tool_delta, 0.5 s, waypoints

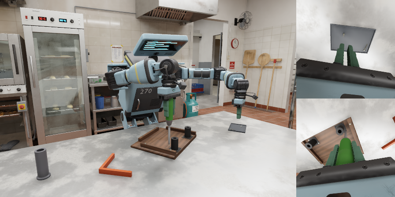R 94 223 815, 1 100 0, -69 0 -73, 33. L 584 348 1161, 1 100 -2, -60 -1 -80, 10. Base. Camera 421, 0 19 98, 100 1 0

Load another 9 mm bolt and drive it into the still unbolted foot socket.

R500500500500500500490 L506492523501498494500 B500500500
